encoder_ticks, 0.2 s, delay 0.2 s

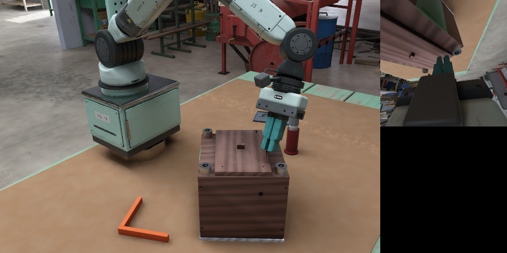R joints 6 46 18 84 -44 64 -58, 560 -75 238, 0 -44 -90, 100 0 0, 6. Camera 890 -694 634, -61 66 -45, 75 66 -4
2115,2576,2253,2999,1542,2771,1389,6

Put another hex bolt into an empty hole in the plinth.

2096,2593,2238,2988,1523,2781,1405,0
